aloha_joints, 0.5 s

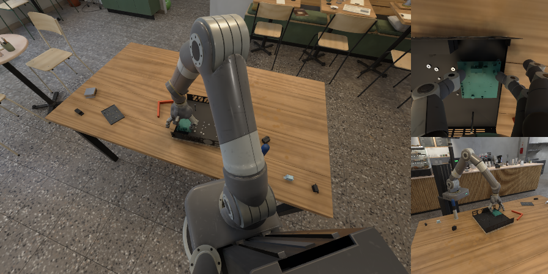R joints -4 36 10 108 -20 43 -49, 566 114 53, -1 0 -100, 53 85 0, 62, tips 0 -41 176, 30 95 176, 0 44 178, -30 95 176. Torso joints 705. Base. Head -15 58. Camera 7 139 800, 51 -14 -85, -26 -97 0
[-0.078, 0.624, 0.173, 1.893, -0.354, 0.750, -0.858, 0.40, 0.000, -0.041, 0.176, 0.030, 0.095, 0.176, 0.000, 0.044, 0.178, -0.030, 0.095, 0.176, 0.705, 0.000, 0.000, 0.000, -0.264, 1.014]

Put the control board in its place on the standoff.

[-0.084, 0.635, 0.169, 1.902, -0.356, 0.718, -0.846, 0.31, 0.000, -0.033, 0.174, 0.030, 0.095, 0.176, 0.000, 0.033, 0.176, -0.030, 0.095, 0.176, 0.705, 0.000, 0.000, 0.000, -0.267, 1.014]
